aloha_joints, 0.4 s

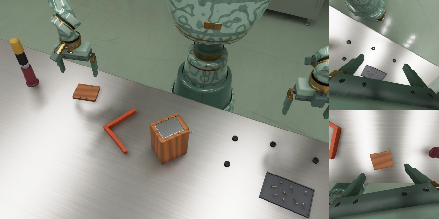R joints 55 87 -94 113 85 -62 52, 278 -453 116, 0 -1 -100, -3 -100 1, 110. L joints 43 56 -56 109 97 -109 80, 403 302 171, 0 1 -100, 0 100 1, 110. Torso joints 417. Base. Camera 1066 -32 933, -62 -9 -78, -14 99 0
[0.758, 0.969, -0.973, 1.899, 1.699, -1.902, 1.401, 1.00, 0.958, 1.523, -1.635, 1.975, 1.484, -1.077, 0.908, 1.00, 0.417, 0.000, 0.000, 0.000]

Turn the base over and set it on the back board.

[0.782, 1.001, -0.982, 1.942, 1.716, -1.893, 1.417, 1.00, 1.879, 1.551, -2.536, 2.016, 1.496, -1.077, 0.920, 1.00, 0.398, 0.000, 0.000, 0.000]
